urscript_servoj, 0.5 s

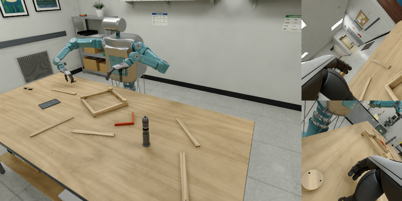R joints 106 78 -121 85 135 -66 -103, 415 -431 42, 0 0 -100, 0 100 0, 54, tips 15 12 124, 24 81 125, 6 82 125. L joints 44 65 -14 116 64 -57 15, 571 321 262, 40 -14 -91, -85 31 -42, 96, tips 15 12 123, 21 -106 124, 4 -106 125. Torso joints 231. Base. Camera 1477 1157 761, -75 -45 -49, -50 86 -2
servoj([1.8419, 1.3585, -2.1146, 1.4750, 2.3502, -1.1445, -1.7900]) # right
rq_move(110) # right
set_thumb([0.015, 0.012, 0.124]) # right
set_index([0.024, 0.081, 0.125]) # right
set_middle([0.006, 0.082, 0.125]) # right
servoj([0.7723, 1.1281, -0.2503, 2.0266, 1.1174, -1.0001, 0.2579]) # left
rq_move(0) # left
set_thumb([0.015, 0.012, 0.123]) # left
set_index([0.021, -0.106, 0.124]) # left
set_middle([0.004, -0.106, 0.125]) # left
set_torso([0.231])
set_base([0.000, 0.000, 0.0000])

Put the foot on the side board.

servoj([1.8589, 1.5141, -2.0926, 1.5811, 2.2708, -1.1901, -1.7874]) # right
rq_move(109) # right
